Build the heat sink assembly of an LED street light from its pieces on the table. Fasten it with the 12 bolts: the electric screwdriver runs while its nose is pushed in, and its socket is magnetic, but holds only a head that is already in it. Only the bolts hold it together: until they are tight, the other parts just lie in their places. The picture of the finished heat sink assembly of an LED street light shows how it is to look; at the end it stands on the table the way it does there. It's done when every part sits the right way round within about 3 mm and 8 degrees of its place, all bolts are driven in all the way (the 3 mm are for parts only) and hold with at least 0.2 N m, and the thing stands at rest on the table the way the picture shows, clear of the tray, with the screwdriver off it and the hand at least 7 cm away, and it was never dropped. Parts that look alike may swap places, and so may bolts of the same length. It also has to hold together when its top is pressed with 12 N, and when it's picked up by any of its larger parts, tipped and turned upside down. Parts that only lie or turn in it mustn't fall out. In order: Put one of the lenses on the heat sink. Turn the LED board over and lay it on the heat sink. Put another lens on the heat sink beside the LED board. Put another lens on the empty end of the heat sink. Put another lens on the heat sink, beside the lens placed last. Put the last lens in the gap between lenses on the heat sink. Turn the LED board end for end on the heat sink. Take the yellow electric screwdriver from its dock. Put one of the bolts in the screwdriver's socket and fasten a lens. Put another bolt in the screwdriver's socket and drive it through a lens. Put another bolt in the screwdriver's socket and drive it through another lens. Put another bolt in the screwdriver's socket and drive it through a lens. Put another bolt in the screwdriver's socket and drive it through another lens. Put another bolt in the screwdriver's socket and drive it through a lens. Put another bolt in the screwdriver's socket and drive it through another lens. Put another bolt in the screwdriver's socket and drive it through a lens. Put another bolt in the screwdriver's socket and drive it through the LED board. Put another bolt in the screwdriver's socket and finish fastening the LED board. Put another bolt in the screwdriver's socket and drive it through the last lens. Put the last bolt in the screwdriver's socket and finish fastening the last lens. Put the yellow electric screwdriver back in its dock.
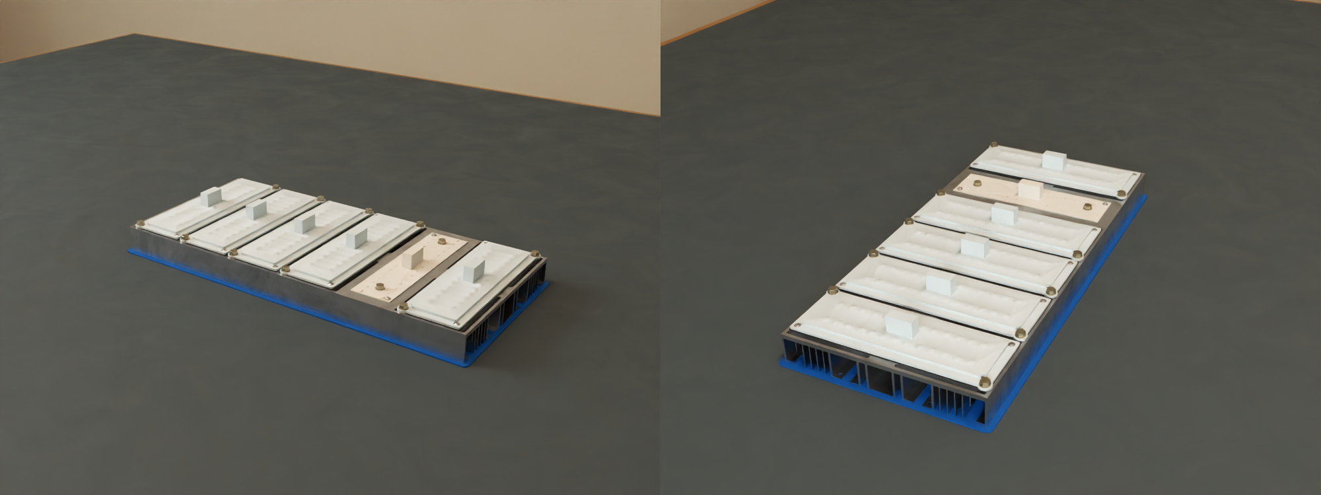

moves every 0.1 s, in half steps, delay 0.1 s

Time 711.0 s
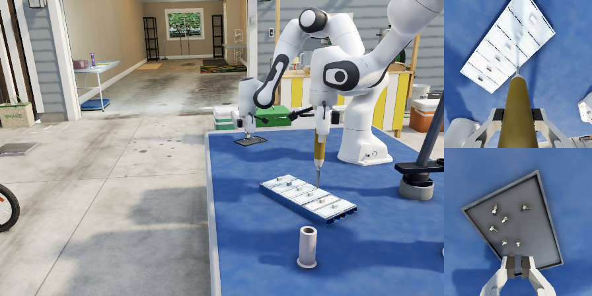C519 R527636681500600500519500402008e603501658 L577592526499600500521500598035e640479447

R500516500
R502512500
R498506498 L502510500
R500508500
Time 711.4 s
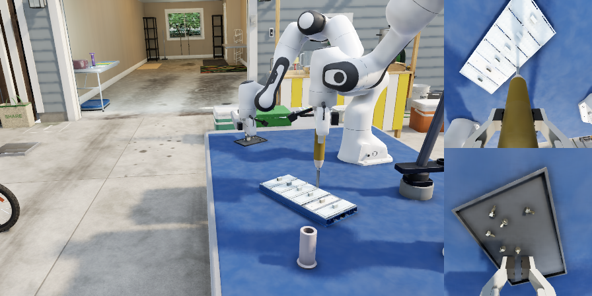C519 R527639681500600500521500402008e603504661 L577592526500600500521500598035e640479448

R500508500
R498506500
L502512498
hold
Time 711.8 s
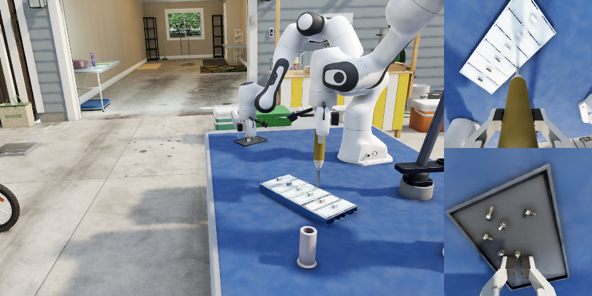C519 R527641681500600500521500402008e602505661 L577593527500600500521500598035e640479448

R502500500500500500497
hold
R500500500
hold
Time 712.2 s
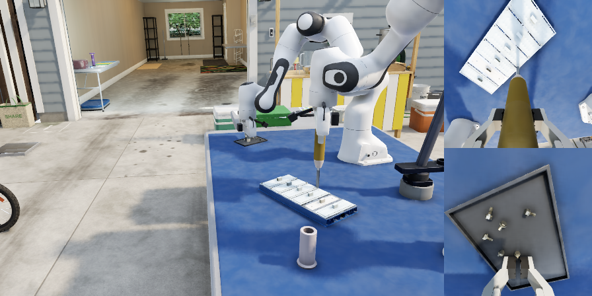C519 R527641681500600500521500402002e602505661 L577593526499600500521500598035e640479448

hold
hold
hold
hold
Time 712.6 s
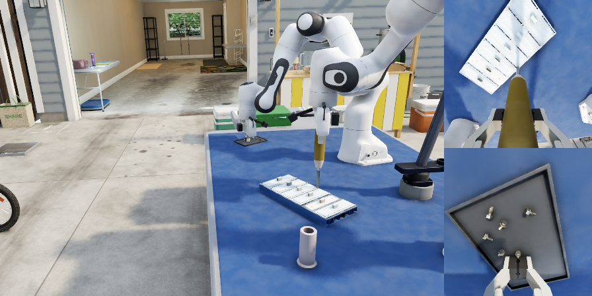C519 R527641681500600500521500402002e602505661 L577593526499600500521500598035e640479448

hold
L500512498
hold
hold
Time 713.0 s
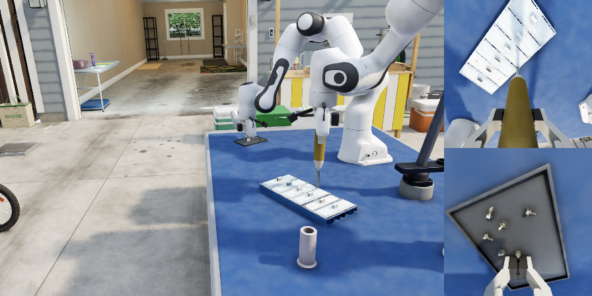C519 R527641681500600500521500402002e602505661 L577593526500600500521500598035e639479448

L502512498
hold
hold
L502512500
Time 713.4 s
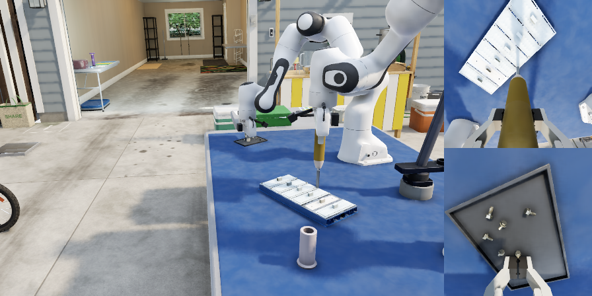C519 R527641681500600500521500402002e602505661 L577593526500600500521500598035e639479448

hold
L502512498
L502512498
hold
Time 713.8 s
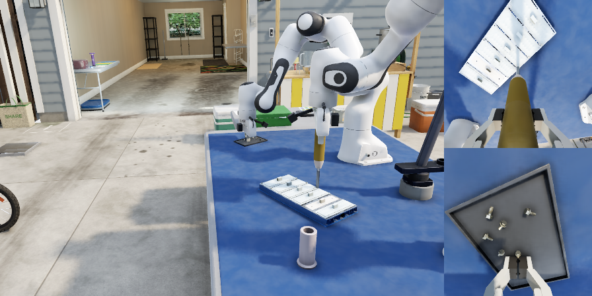C519 R527641681500600500521500402002e602505661 L577593526499600500521500598035e639479448

hold
hold
hold
hold
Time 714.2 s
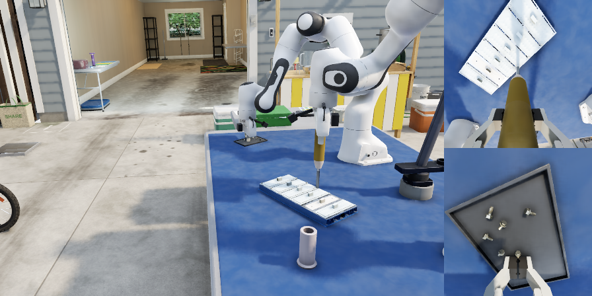C519 R527641681500600500521500402002e602505661 L577593526499600500521500598035e639479448

hold
hold
hold
hold
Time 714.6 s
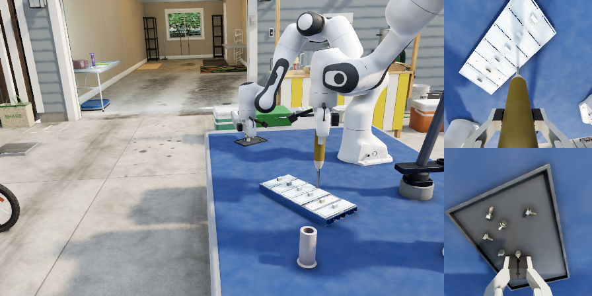C519 R527641681500600500521500402002e602505661 L577593526499600500521500598035e639479448

hold
hold
hold
hold
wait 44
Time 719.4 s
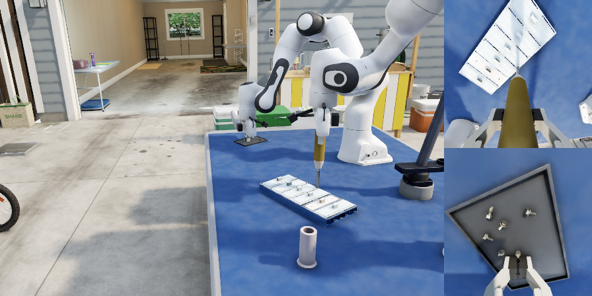C519 R527641681500600500521500402002e602505661 L577593526499600500521500598035e639479448

hold
hold
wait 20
R500488500 L502500498
R500472502 L500488498
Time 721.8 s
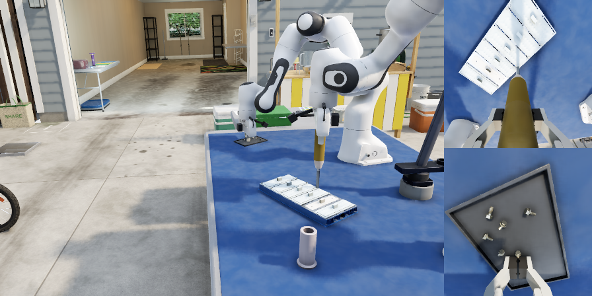C519 R527641681500600500521500402002e602505661 L577593526499600500521500598035e639479448

R500454502494508498500 L500468498
R500446498484520497500e542480505 L498446498
R500438498474536495500 L478432505
R502438494462550489500 L454436512
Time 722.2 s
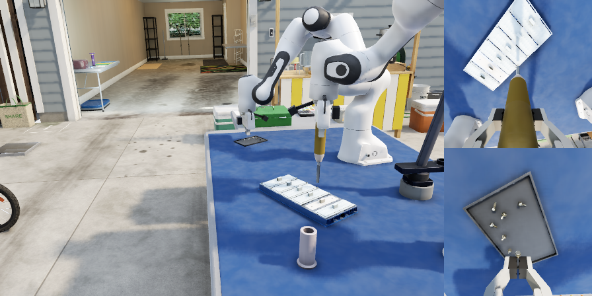C519 R527629681501599490507490401002e610500661 L576584527499600501521499598035e644478445

R498438486456556485500e534496515 L429442516
R499442478455556480500 L419448519
R497444464455554476500 L411452519
R498444454455552470500 L409452521
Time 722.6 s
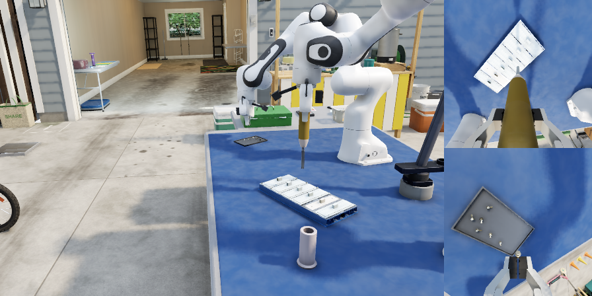C519 R527618677503592462469465412002e615499662 L562574530500600500521500598035e639479447

R498444442455550466500 L409452523
R498444432455548462500 L409456523
R500446432455544458500 L409456519
R498448436455542454500e490504500 L411456517
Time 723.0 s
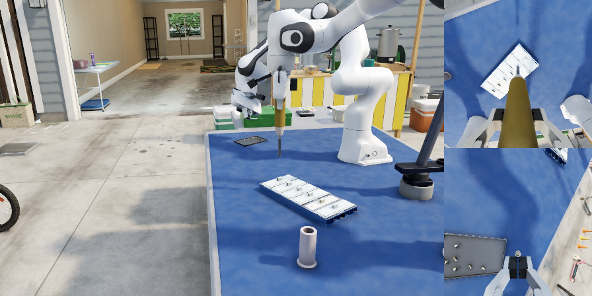C519 R526606664504575434431454444002e616499662 L543564535500600500521500598035e626483451

R496452438456538451500 L419458517
R496456436456532449500 L429464518
R500462436456528445500 L449474516500500502500
R500464432458524445500 L468484513
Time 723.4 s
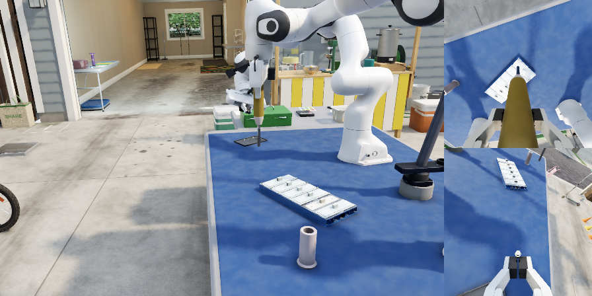C519 R526595649506545411405476482002e614500663 L525556539500600500521500598035e612491457

R499470424464518453500 L486492510
R497474414473512465500
R497476402485504481500 L500498502
R496480394494502494500
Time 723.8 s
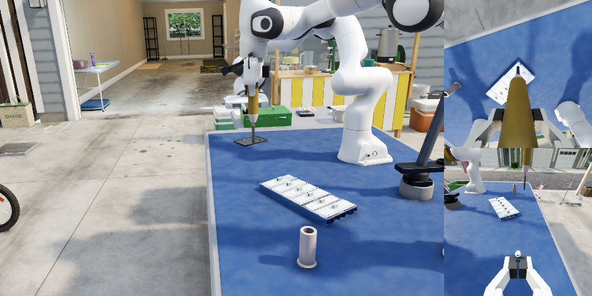C519 R525590634506526404400499494002e612501663 L523555540499600500521500598035e611492458

R496488388
R500496388
R502502390
R500508390
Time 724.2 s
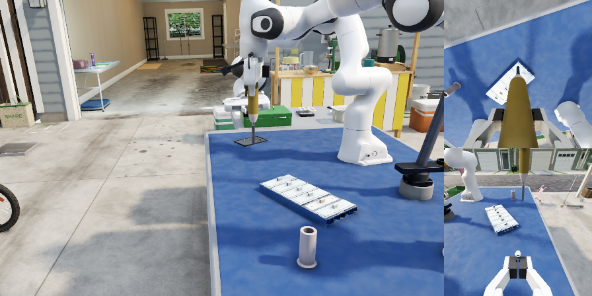C519 R524588611506524403400500494002e611495655 L524555540499600500521500598035e611492458

R498512392e483498481
R497518396
R497526396
R500532394
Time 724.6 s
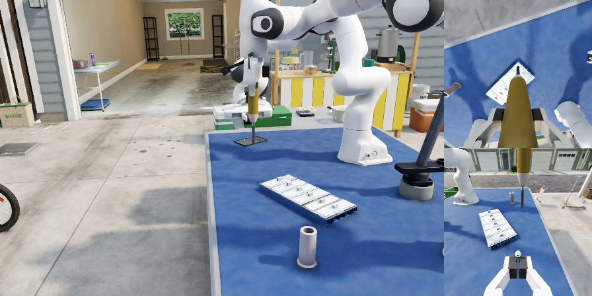C519 R523592585506524403400500494002e605495650 L523555540499600500521500598035e611492458

R501540396
R501546398
R499546406
R497542416
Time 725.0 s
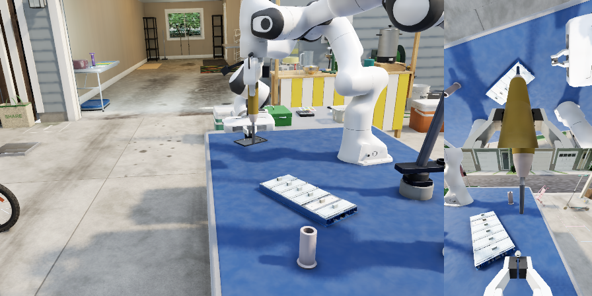C519 R523600563506524403400500493002e594502649 L523555540499600500521500598035e611492458

R496530438
R499518458
R499508480
hold
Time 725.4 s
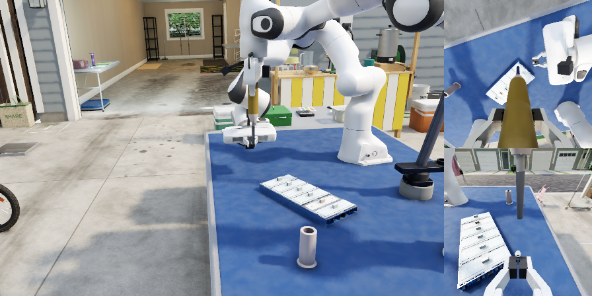C519 R523605554506524403400500494002e588506648 L524555540499600500521500598035e611492458

hold
hold
hold
R500500500
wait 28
L500496506500502500500
L499496516500506500500
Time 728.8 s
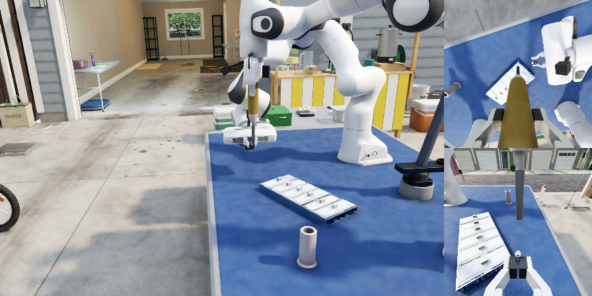C519 R523605553506525403400500494002e588506648 L524555540499600500521500598035e611492458

L499496528500510500500
L497496538500514500500
L495494542500516500500
L495492542500514500500
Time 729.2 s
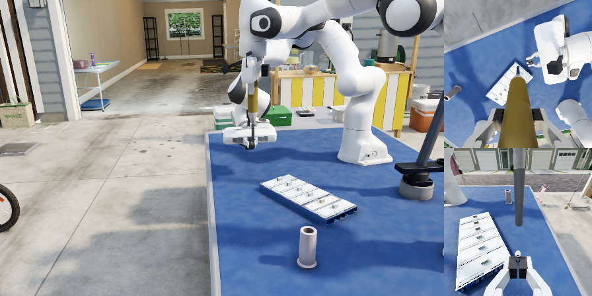C519 R523605553506525403400500494002e588506648 L523554545499600500528500596035e608495461

L497494536500512500500
L497496524
L498498512
L500498504
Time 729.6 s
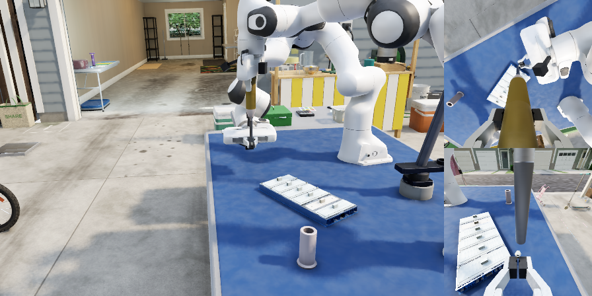C519 R523605553506525403400500494002e588506648 L522553553499600500536500593035e605500465

hold
hold
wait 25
L500500500
L504508500
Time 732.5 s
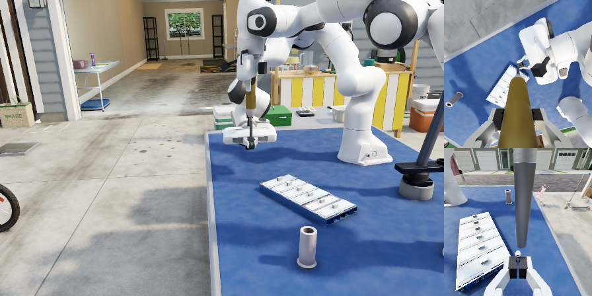C519 R523605553506525403400500494002e588506648 L522554553499600500536500593035e604500466

L506516500
L504516500
R500498500 L502512500
L500508500
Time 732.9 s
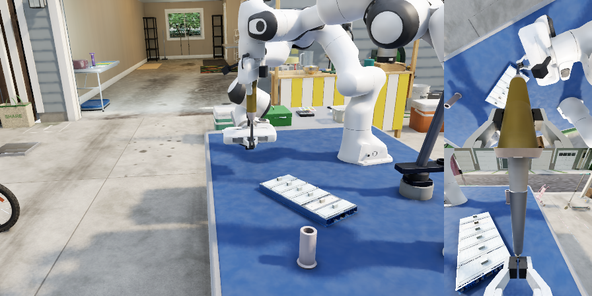C519 R523605553506525403400500494002e588506648 L523557553499600500536500593035e605500465

L500506500
L500504500
L500504500
hold
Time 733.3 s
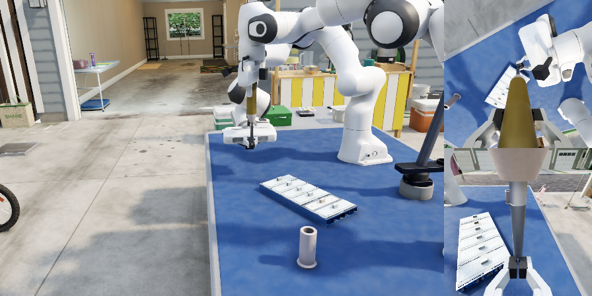C519 R523605553506525403400500494002e588506648 L523559553499600500536500593035e605500465

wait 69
R500500500500500500509
hold
hold
hold
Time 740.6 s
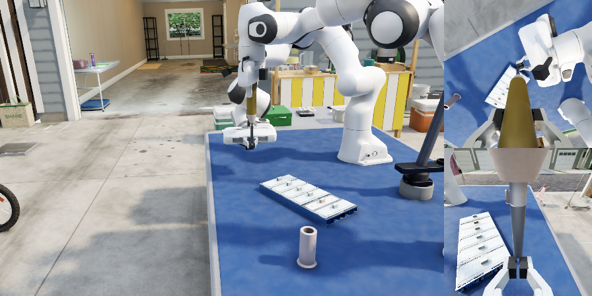C519 R523605553506525403400500494010e588506648 L523559553500600500536500593035e605500465

hold
hold
R500498506
R497496520
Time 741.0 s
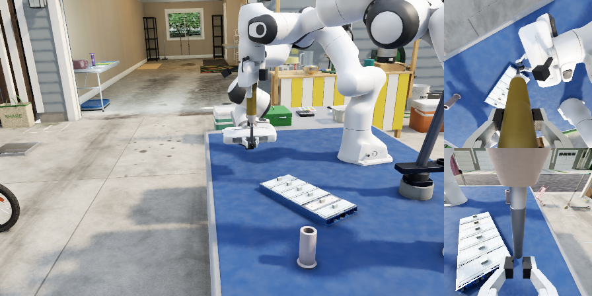C519 R523605553506525403400500494011e588506648 L523559553499600500536500593035e605500465

R497494540502500498500 L502496496
R498500562508502494500 L503494482
R499508580516504491500 L507498466
R499516598527506485500 L520510451
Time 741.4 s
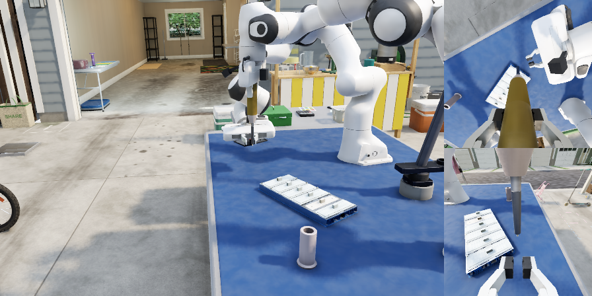C519 R523605563506529404400503495011e591503648 L524559551499600500536500593035e605499464

R500522606533508481500 L532524441
R504526610537510479500 L540538429
R506528610537512479500 L545548423
R504528612537512481500 L548552426
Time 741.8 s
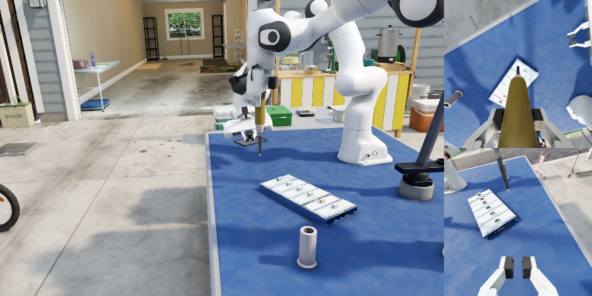C519 R524609586505549413402518505011e598496644 L530565537499600501536500593035e613490456

R504530616537514481500 L550552432
R504530614537516483500 L548552432
R504528612537518485500 L542554439
R504526610537518485500 L530554455
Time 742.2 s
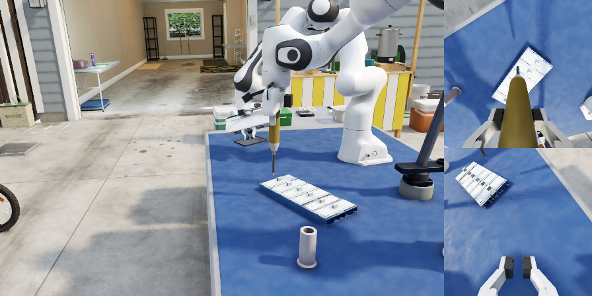C519 R525616614504571430407528524011e602491640 L541579521499600501536500593035e626482448

R506524612537518485500 L519548475
R506526610538520487500 L508532490
R504526610538522489500 L502516500
R502524612536522491500
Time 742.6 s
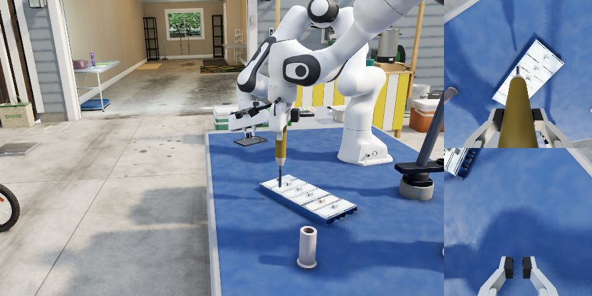C519 R527621634503585447414529542011e603491640 L544587518499600500536500593035e625482448

R502524616536522491500
R504526614536522493500 L500498500
R504528612536524495500
R504528610536524497500
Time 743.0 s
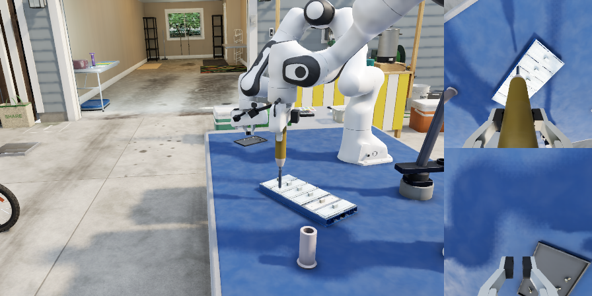C519 R528627662501596473427519565011e601493642 L544587518499600500536500593035e625483448

R504528606536524497500
R503526600532522499500
R501522586526518501500
R500518560520512501500
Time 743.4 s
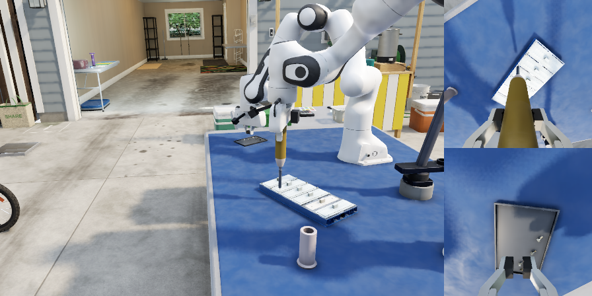C519 R529632681500600492438506578011e598496643 L544587518499600500536500593035e625483448

R499514532514508500500
hold
R500504502
hold
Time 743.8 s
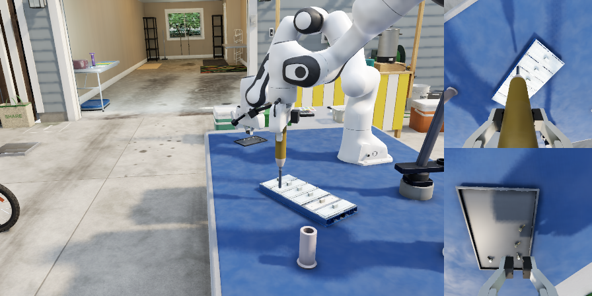C519 R529634687500600500442500581011e595498644 L544587518499600500536500593035e625483448

hold
hold
hold
hold
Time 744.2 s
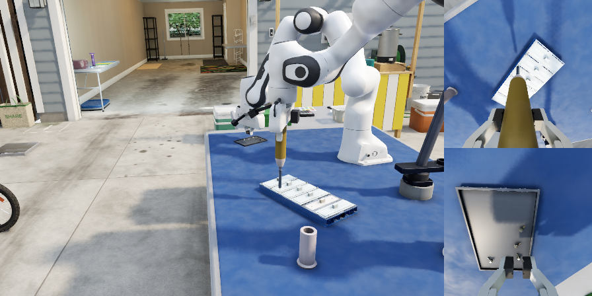C519 R529634687500600500442500581011e594498644 L544587518499600500536500593035e625483448

hold
hold
hold
hold
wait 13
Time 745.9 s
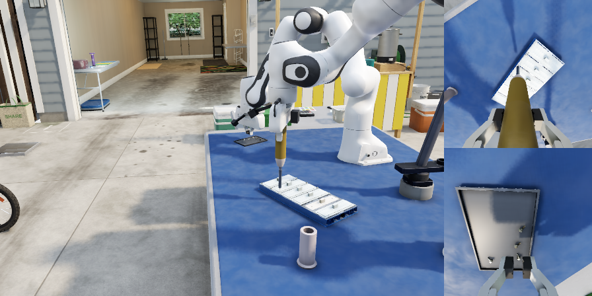C519 R529634687500600500442500581011e594498644 L544587518499600500536500593035e625483448

hold
hold
hold
hold
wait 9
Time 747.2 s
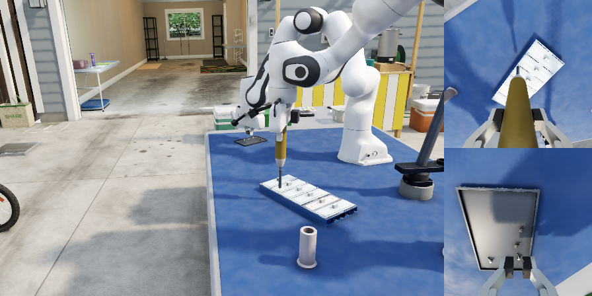C519 R529634687500600500442500581011e594498644 L544587518499600500536500593035e625483448

hold
hold
hold
hold
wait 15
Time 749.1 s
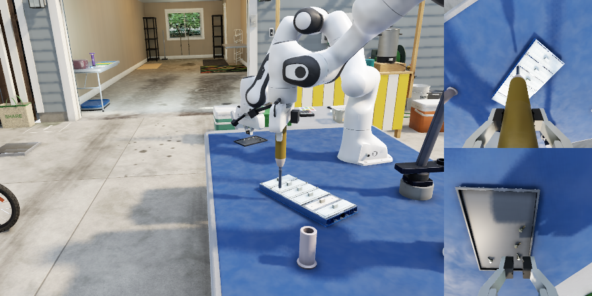C519 R529634687500600500442500581011e594498644 L544587518499600500536500593035e625483448

hold
hold
hold
hold
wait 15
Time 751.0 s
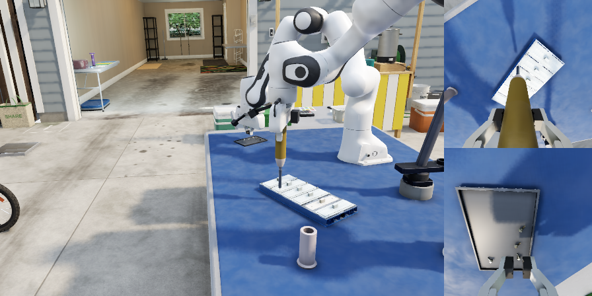C519 R529634687500600500442500581011e594498644 L544587518499600500536500593035e625483448

hold
hold
hold
hold
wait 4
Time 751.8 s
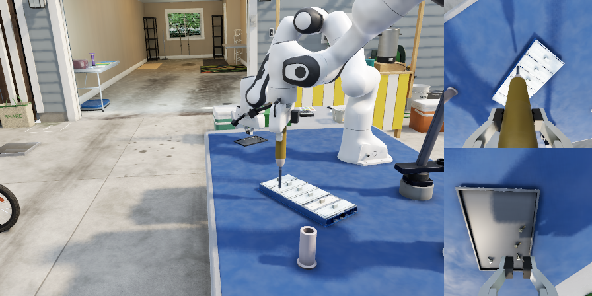C519 R529634687500600500442500581011e594498644 L544587518499600500536500593035e625483448

hold
hold
hold
hold
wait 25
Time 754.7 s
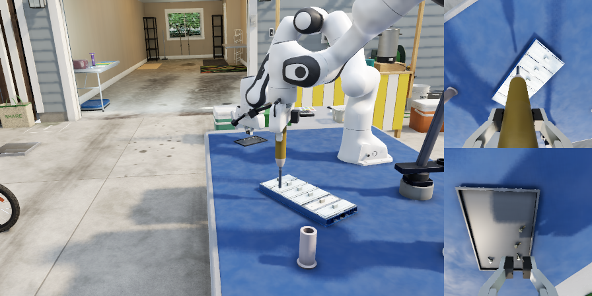C519 R529634687500600500442500581011e594498644 L544587518499600500536500593035e625483448

hold
hold
hold
hold
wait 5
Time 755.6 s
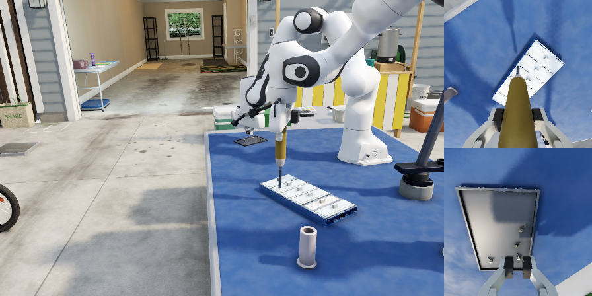C519 R529634687500600500442500581011e594498644 L544587518499600500536500593035e625483448

hold
hold
hold
hold
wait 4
